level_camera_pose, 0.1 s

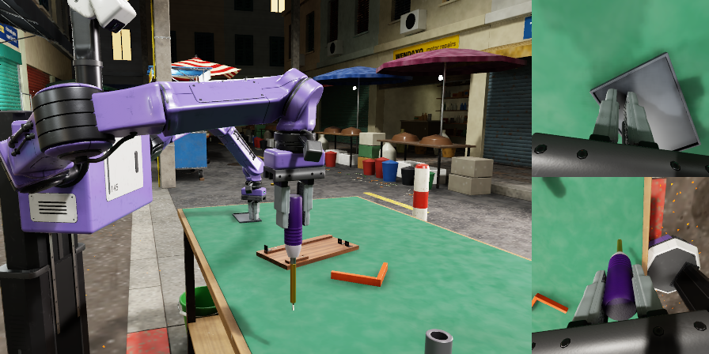R 47 180 691, -1 100 4, -91 1 -42, 31. L -52 425 1670, 0 100 0, -93 0 38, 12. Base. Camera 1203, 0 15 99, 100 0 0
R512545423499600504409501458031 L487606667500600500407500538012 B500500500

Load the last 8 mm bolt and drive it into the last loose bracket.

R512545423498600504409500458022 L487607667
